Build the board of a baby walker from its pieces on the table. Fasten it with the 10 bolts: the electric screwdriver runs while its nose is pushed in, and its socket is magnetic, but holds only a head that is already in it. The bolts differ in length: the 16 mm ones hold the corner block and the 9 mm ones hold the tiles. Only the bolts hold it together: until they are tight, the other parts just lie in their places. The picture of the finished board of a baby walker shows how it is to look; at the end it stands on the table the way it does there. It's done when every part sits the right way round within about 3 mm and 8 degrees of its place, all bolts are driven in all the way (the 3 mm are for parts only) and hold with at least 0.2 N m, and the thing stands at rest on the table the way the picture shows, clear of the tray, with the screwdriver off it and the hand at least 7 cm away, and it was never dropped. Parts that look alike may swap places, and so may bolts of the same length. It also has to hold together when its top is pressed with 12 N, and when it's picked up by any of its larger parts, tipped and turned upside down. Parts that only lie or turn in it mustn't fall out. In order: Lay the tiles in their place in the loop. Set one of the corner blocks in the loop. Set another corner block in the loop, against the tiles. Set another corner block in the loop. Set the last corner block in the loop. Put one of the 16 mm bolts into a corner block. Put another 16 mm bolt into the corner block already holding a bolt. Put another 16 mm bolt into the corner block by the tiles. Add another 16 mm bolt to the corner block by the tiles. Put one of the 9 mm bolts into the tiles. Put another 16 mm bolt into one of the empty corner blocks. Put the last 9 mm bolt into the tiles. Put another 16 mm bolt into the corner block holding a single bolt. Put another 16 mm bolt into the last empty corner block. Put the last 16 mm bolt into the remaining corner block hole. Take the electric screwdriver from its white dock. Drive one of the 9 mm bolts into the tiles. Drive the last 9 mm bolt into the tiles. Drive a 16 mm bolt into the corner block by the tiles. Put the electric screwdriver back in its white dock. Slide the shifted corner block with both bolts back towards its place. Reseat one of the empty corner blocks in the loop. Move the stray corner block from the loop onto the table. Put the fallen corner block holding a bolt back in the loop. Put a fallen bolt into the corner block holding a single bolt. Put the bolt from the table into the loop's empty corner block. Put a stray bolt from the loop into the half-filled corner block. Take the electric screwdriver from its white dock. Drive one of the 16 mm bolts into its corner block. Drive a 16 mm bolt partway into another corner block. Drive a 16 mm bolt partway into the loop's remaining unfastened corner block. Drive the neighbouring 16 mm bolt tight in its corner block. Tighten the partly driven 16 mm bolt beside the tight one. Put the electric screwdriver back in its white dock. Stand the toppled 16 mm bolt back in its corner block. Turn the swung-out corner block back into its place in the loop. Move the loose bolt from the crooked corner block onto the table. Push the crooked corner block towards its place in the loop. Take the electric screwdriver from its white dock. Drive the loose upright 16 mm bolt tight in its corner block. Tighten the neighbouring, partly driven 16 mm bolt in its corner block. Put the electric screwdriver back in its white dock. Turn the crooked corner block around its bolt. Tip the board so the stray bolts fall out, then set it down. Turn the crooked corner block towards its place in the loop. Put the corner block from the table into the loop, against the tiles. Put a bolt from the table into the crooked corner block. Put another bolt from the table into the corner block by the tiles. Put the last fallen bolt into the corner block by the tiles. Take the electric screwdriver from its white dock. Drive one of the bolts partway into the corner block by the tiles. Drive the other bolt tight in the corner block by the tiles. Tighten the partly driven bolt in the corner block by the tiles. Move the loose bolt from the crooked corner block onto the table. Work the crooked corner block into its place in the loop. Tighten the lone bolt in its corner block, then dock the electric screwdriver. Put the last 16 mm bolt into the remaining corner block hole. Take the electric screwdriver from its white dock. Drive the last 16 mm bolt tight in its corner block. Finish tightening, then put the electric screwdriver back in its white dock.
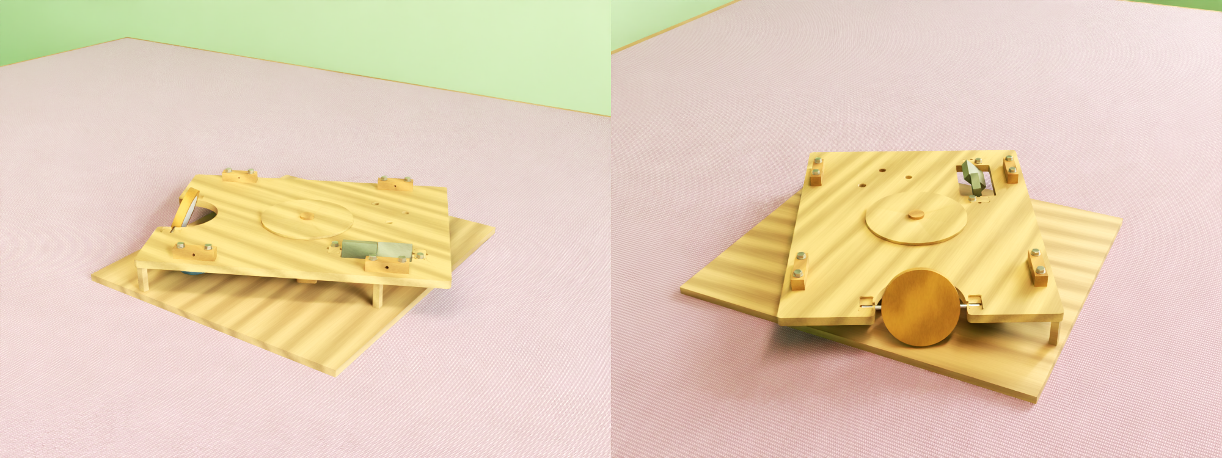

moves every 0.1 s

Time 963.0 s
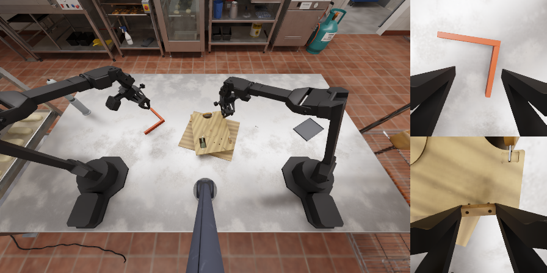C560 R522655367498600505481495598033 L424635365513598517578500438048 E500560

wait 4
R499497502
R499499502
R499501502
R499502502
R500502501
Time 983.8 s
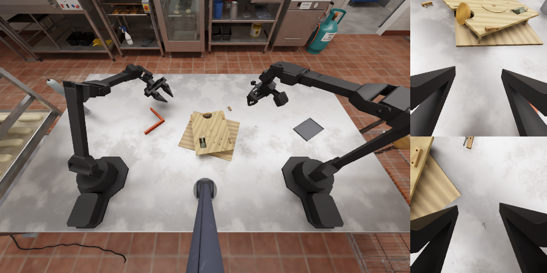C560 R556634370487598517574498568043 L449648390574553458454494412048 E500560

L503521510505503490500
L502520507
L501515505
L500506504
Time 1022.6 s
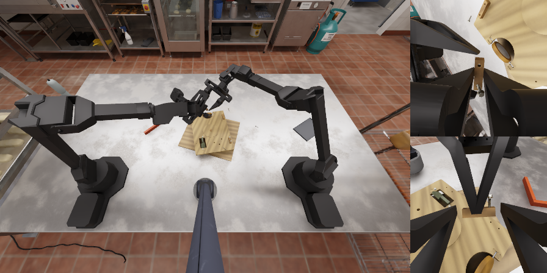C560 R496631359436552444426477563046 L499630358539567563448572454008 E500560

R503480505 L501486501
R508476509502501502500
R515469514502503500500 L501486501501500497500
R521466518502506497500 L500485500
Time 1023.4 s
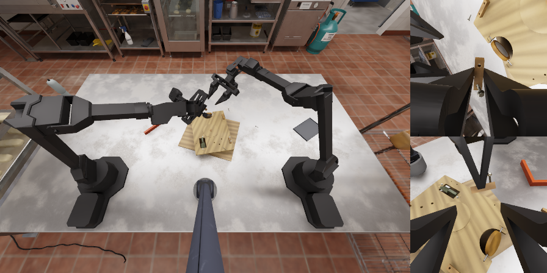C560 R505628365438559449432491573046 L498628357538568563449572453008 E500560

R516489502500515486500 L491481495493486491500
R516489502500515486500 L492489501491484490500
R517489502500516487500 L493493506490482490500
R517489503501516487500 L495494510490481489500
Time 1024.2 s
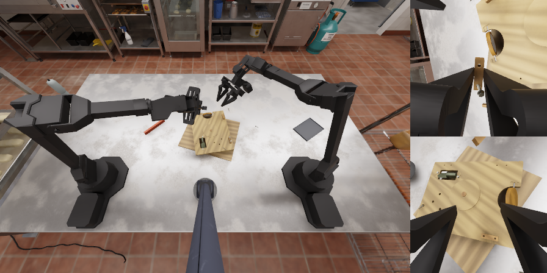C560 R515632366447577465464517592046 L493630358527576560485564425008 E500560

R522489504502518488500 L496500508490480490500
R523489504503518489500 L496499508490480490500
R523489504503518490500 L496499507490480490500
R523490505504519490500 L496499507491480490500
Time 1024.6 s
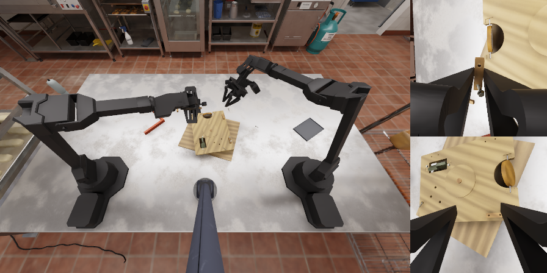C560 R522633367454585474486522596046 L491632360521580556509555417008 E500560

R524490505504519490500 L496499507491479491500
R524490505504519490500 L496500506491479491500
R525489504505519491500 L496500506491479491500
R526489504505520492500 L497500505491480491500
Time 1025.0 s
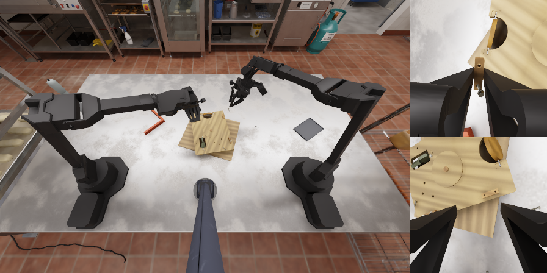C560 R530635368462591483510522597046 L489635361516585551533544416008 E500560

R527488504506520492500 L497499505491480492500
R528488504506520492500 L497499505491479492500
R528488504507520493500 L498499505491479492500
R529488504507520494500 L498500504491479492500
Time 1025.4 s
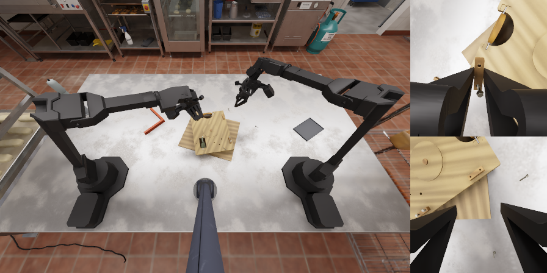C560 R538635369470595494534517592046 L487637362511589544554532422008 E500560

R529487504508520494500 L498500504492479492500
R529487504508520494500 L498499503492479492500
R529488503509520495500 L499499503492479493500
R528488502509520496500 L499499503491479493500
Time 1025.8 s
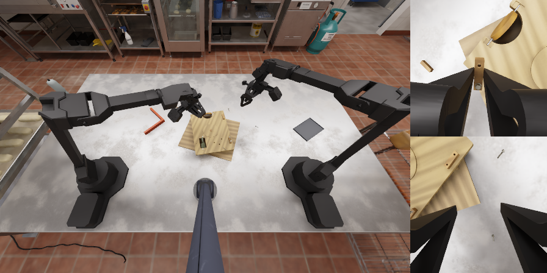C560 R547635370478597505556508582046 L486640362508592537573520435008 E500560

R526488502509519497500 L499499503491479493500
R523488502508516498500 L498499503491478494500
R518488501507512498500 L498499502492478494500
R513489501506509499500 L499498501492479494500
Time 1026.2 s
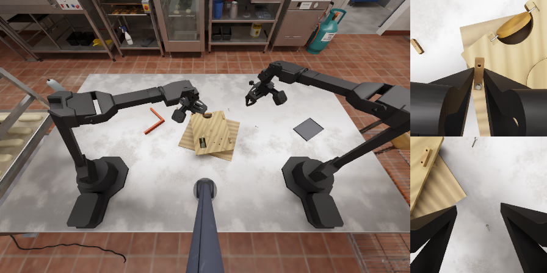C560 R555634370485598515571501570046 L485642362504596529588510453008 E500560

R508489501 L500498501492480494500
L500498502492480495500
L500497502492480496500
R500489501504500502500 L501497502493480496500
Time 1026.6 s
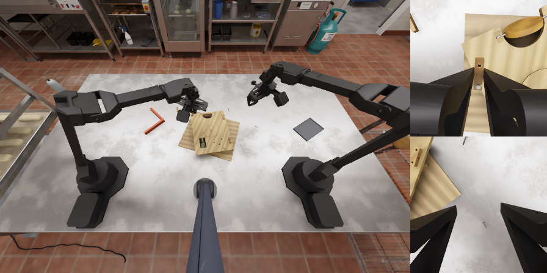C560 R557634370487598517574498567046 L484644362503598520597503474008 E500560

L501496501493481496500
R500489501 L501496501493482496500
L501496501493482496500
L501497501493482496500
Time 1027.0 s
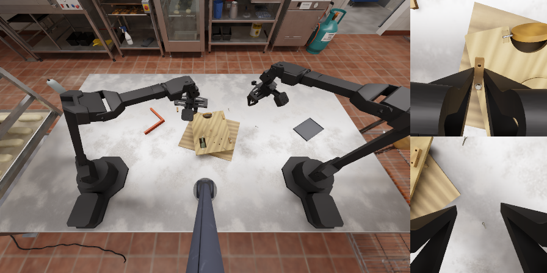C560 R557634370487598518574498567046 L483645361502599512600499495008 E500560

L501499500493483497500
L501503500494484497500
L501509500495487498500
L501516501496490498500
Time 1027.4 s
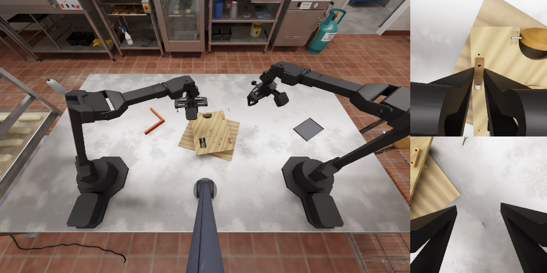C560 R557634370487598518574498567046 L483648360502600504599498513008 E500560

L501517501
L500515501
hold
L501502502
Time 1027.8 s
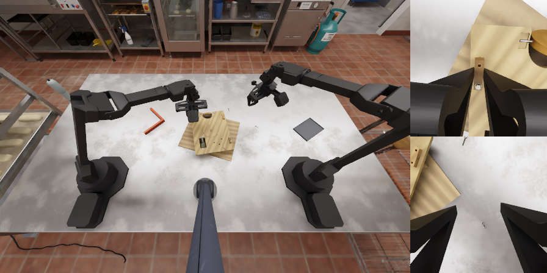C560 R557634370487598518574498567046 L483654360502600502598498518008 E500560

hold
hold
hold
L501496502
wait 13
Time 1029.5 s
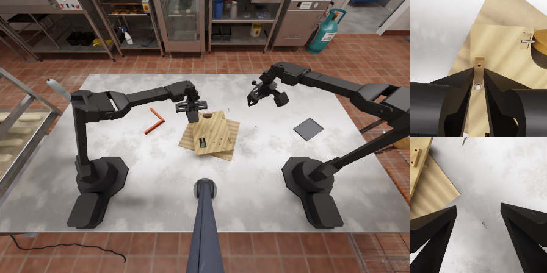C560 R557634370487598518574498567046 L483655360502600502598498518008 E500560

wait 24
L501497502
L501499502
L501500502
L501501502
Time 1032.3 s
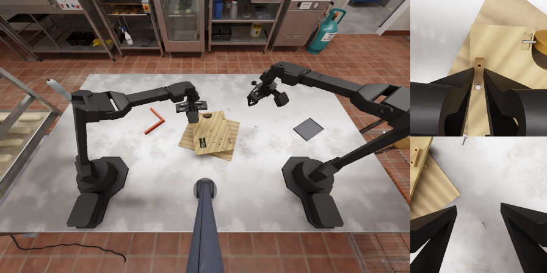C560 R557634370487598518574498567046 L483655360502600502598498518008 E500560

L501501502
L501501502
L501501502
hold
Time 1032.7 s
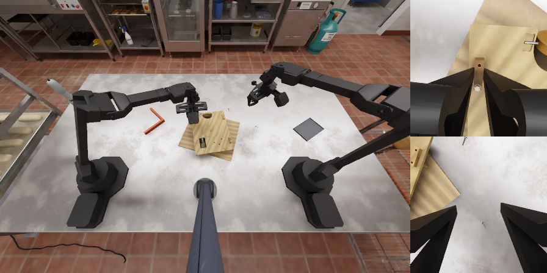C560 R557634370487598518574498567046 L483657360502600502598498518008 E500560

hold
L501498501
hold
L501498501
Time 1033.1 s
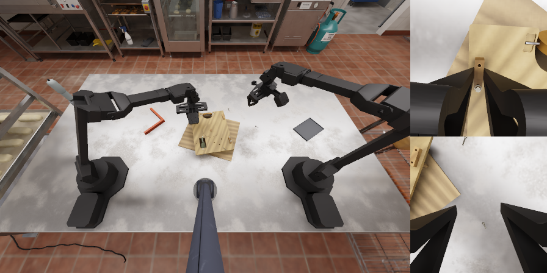C560 R557634370487598518574498567046 L483657360502600502598498518008 E500560

hold
hold
L501497501
hold
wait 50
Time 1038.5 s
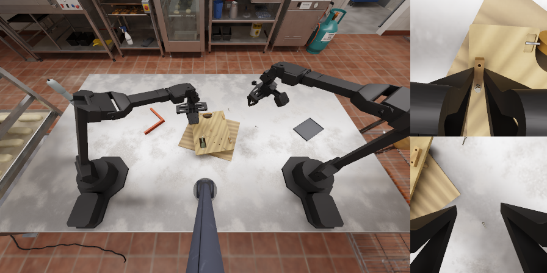C560 R557634370487598518574498567046 L483657360502600502598497518008 E500560

hold
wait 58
L501497501500499499514
R499492501501502502500 L501493502501499499510
R500495500501504502500 L502488502502500498500
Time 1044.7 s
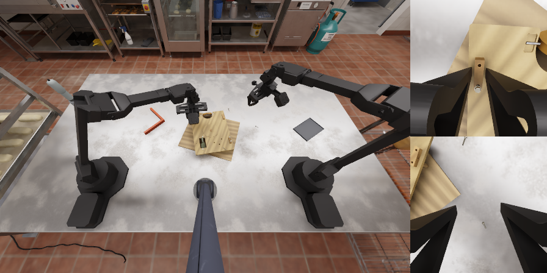C560 R557634370487598518574498567046 L483658360502600502598497518018 E500560

R501498500500509502500 L502486503
R502499500499513502500
R503499499499517503500 L503479503502500497500
R504498498498519504500 L503469503503500496500
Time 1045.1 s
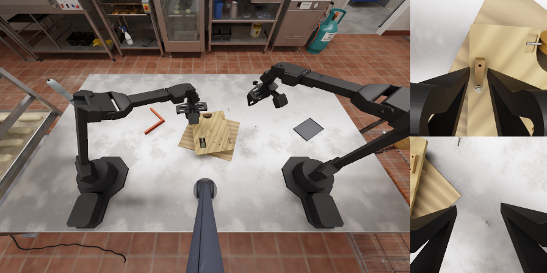C560 R557635370487598518583500556046 L483658360502600502598498518018 E500560

R505499497498521504500 L503457504
R505499498498522505500 L501446505504501495500
R505499498499523505500 L492442508504506495500
R505499498499522505500 L480446512505512495512
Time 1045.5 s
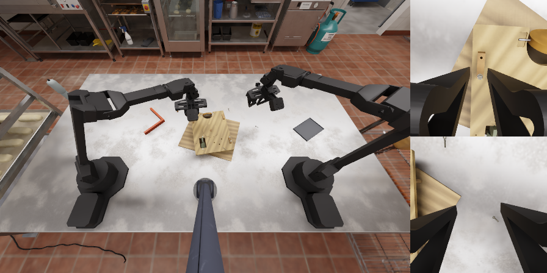C560 R559637368489598516594505534046 L482650360502600502599498516018 E500560

R505498497499522504500 L470452517506517494500
R505497497499522504500 L464461519506519494500
R505496498499523504500 L463468518507519495500
R505497498499523504466 L463472516507519495500
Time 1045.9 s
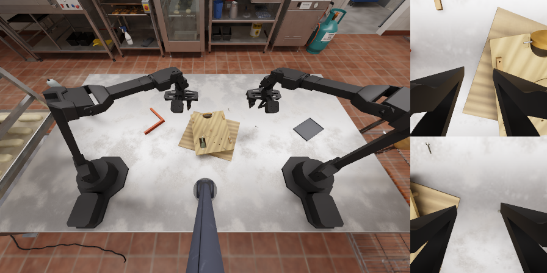C560 R560640367490598515599509508046 L472641365506600505600494494030 E500560

R506497499499523504500 L464475513508520496500
R506497498499522504500 L463476512508520496500
R506497498499522504500 L462478510509520496500
R505497498499522504500 L461479508509520496500
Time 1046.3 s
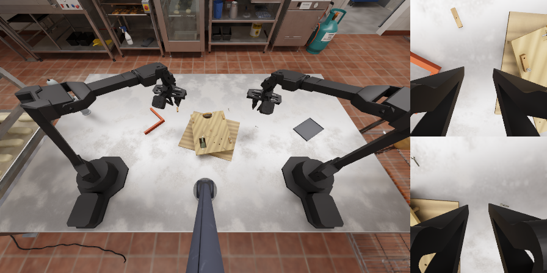C560 R562642366491599513598511482016 L460637369509599509595494470030 E500560

R505498498499523504500 L461481506509520497500
R504498497500523504500 L461482504509519498500
R504498497500523504500 L465484502509517498500
R505498497500523504500 L469484501508515498500
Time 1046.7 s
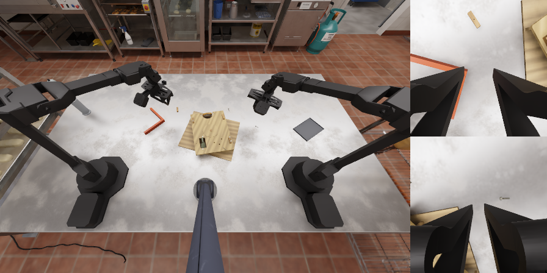C560 R563644365492599512589513456012 L447635370512598513585497448030 E500560

R505498498500522503500 L476486500507511498500
R505498498500522503500 L482487500506508499500
R505498498500522503500 L490488500
R504498498499523503500
